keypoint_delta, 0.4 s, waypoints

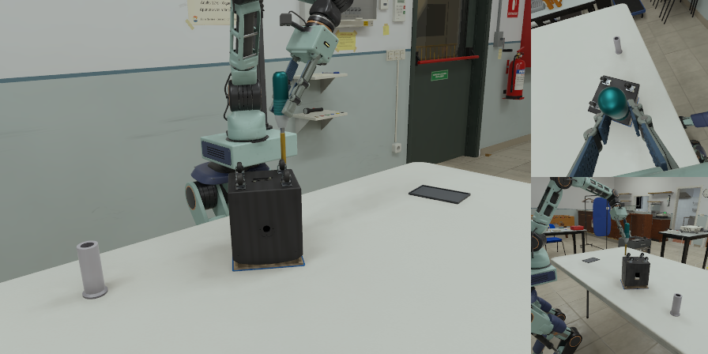R 34 133 1012, -46 83 -31, -58 -2 81, 34. Base. Camera 1216, -1 28 96, 100 5 0

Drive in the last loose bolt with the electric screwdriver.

R501503504495499507506500492
